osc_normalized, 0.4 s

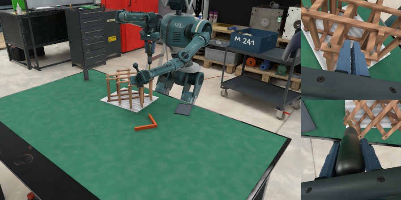R 396 46 355, 0 0 -100, 33 -94 0, 34. L 538 53 186, -47 -72 -52, -84 55 -1, 4. Base. Camera 1646 1099 821, -69 -58 -44, -64 76 1

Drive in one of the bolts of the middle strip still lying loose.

[-0.012, 0.029, -0.014, 0.000, 0.000, 0.000, 0.99, 0.000, 0.000, 0.000, 0.000, 0.000, 0.000, 0.87, 0.000, 0.000, 0.000]
